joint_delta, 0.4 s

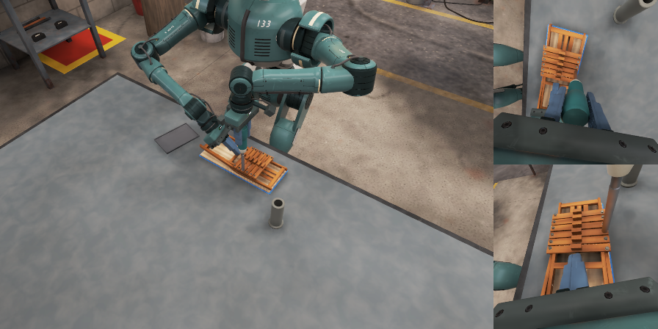R joints 73 18 -98 95 -82 35 -35, 378 128 809, -13 72 -68, 98 18 0, 0. L joints 110 46 -104 109 -77 86 -30, 431 190 960, 0 1 -100, 100 1 0, 34. Torso joints 333. Base. Camera 1038 621 1704, -53 -37 -76, -57 82 0

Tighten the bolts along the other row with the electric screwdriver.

R499498497497499502500501 L507501508495511511496466 B500500500
